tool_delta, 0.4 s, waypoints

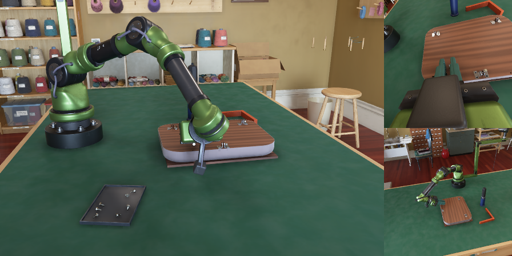R 1 310 858, -16 45 88, 98 0 17, 14. Camera 375, 0 32 95, 100 1 0

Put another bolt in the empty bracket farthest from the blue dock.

R493500501500511500500
